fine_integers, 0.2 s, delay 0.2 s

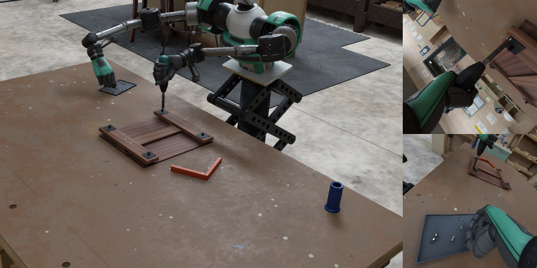R 606 -273 774, -23 4 -97, 23 97 -1, 0, tips 17 37 107, 18 58 108, 6 44 74, -10 40 66, -21 39 60. L 637 100 943, 81 58 -10, -55 80 22, 0, tips 36 -65 102, 20 -36 73, 5 -34 72, -9 -30 70, -21 -28 68. Base. Camera 1787 1589 1714, -60 -65 -47, -75 66 5
60551,-27332,77442,-3420,-28879,-222,0,1727,3654,10658,1830,5815,10791,633,4361,7440,-983,4030,6609,-2087,3875,5960,63659,9956,94285,-3423,16716,6378,0,3632,-6510,10209,1961,-3567,7257,521,-3423,7231,-886,-2954,6980,-2097,-2751,6832,0,0,0

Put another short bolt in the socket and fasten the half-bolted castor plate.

60522,-27331,77471,-3420,-28883,-224,44,1734,3723,10658,1824,5791,10778,627,4381,7459,-991,4010,6549,-2068,3877,5967,63679,9949,93528,-3438,16794,6356,0,3344,-7377,9659,2155,-4370,5166,456,-4260,5055,-1082,-3944,4640,-2288,-4055,4533,1,-21,1
